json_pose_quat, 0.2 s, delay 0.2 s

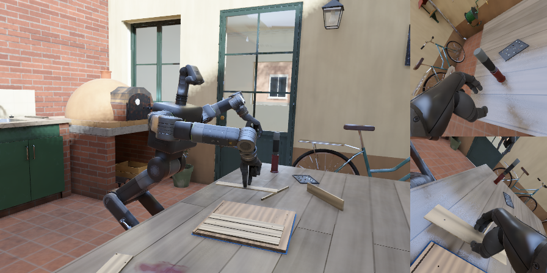R 550 -304 840, 0 0 -100, -11 99 0, 27, tips 15 25 124, 23 66 124, 7 68 125, -10 43 56, -22 42 51. L 397 253 953, -1 0 -100, -87 -50 1, 39, tips 15 -20 124, 24 -74 126, 6 -74 126, -10 -40 66, -21 -39 60. Base. Camera 925 -1468 1198, -43 89 -14, 90 44 3
{"right": {"position": [0.550, -0.304, 0.840], "rotation": [0.002, -0.058, 0.998, -0.001], "gripper": 0.027, "thumb": [0.015, 0.025, 0.124], "index": [0.023, 0.066, 0.124], "middle": [0.007, 0.068, 0.125], "ring": [-0.010, 0.043, 0.056], "little": [-0.022, 0.042, 0.051]}, "left": {"position": [0.397, 0.253, 0.953], "rotation": [0.002, 0.865, -0.501, -0.005], "gripper": 0.039, "thumb": [0.015, -0.020, 0.124], "index": [0.024, -0.074, 0.126], "middle": [0.006, -0.074, 0.126], "ring": [-0.010, -0.040, 0.066], "little": [-0.021, -0.039, 0.060]}, "base": [0.000, 0.000, 0.000]}

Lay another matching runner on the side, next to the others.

{"right": {"position": [0.549, -0.302, 0.841], "rotation": [0.003, -0.058, 0.998, -0.003], "gripper": 0.013, "thumb": [0.016, 0.036, 0.121], "index": [0.023, 0.063, 0.123], "middle": [0.006, 0.060, 0.123], "ring": [-0.010, 0.043, 0.057]}, "left": {"position": [0.396, 0.255, 0.954], "rotation": [0.003, 0.865, -0.501, -0.003], "thumb": [0.015, -0.019, 0.125], "ring": [-0.010, -0.040, 0.067], "little": [-0.022, -0.040, 0.059]}, "base": [0.022, -0.044, -0.005]}
